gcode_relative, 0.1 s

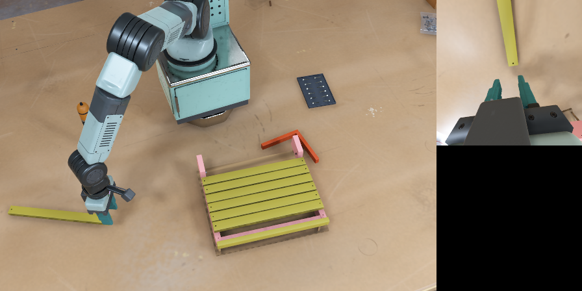R 351 -393 76, 0 1 -100, -90 44 1, 38. Camera 1105 -281 1219, -60 17 -78, 33 94 -5

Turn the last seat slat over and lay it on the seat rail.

G91 G1 X-7.2 Y-4.7 Z-6.2 A-0.2 B-0.3 C-0.7 S37.9
